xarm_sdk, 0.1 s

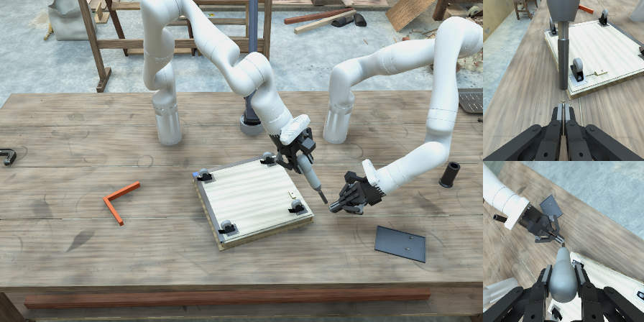R 510 118 1049, 3 48 -88, 63 -69 -36, 34. L 509 244 860, 1 -74 -68, -100 -1 0, 1. Camera 1311 -56 1812, -73 1 -69, 1 100 0
right.set_servo_cartesian([510.2, 118.2, 1048.9, -157.6, -18.8, 35.1])
right.set_gripper_position(342)
left.set_servo_cartesian([509.2, 244.3, 859.7, -179.7, -47.4, -89.8])
left.set_gripper_position(14)

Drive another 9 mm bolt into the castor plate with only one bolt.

right.set_servo_cartesian([510.3, 107.8, 1036.7, -152.3, -16.7, 25.5])
right.set_gripper_position(244)
left.set_servo_cartesian([509.0, 244.5, 859.9, -179.7, -47.3, -89.9])
left.set_gripper_position(0)
